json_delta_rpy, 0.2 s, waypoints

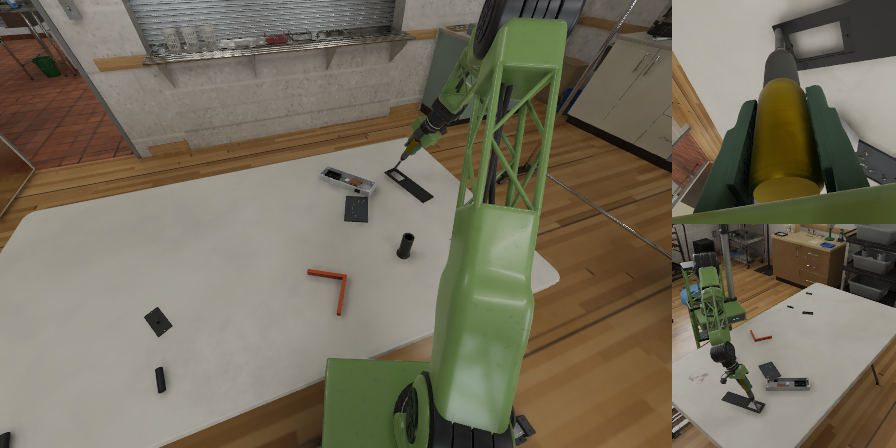R 991 -82 155, 29 34 -89, -78 -46 -43, 34. Base. Head 2 48. Camera 19 197 747, 67 2 -74, 3 -100 0

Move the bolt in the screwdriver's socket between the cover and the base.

{"arm": {"position": {"x": -1.1, "y": -0.1, "z": -0.1}, "rotation": {"roll": 0.5, "pitch": -0.5, "yaw": 0.0}, "grip": 0.00}}
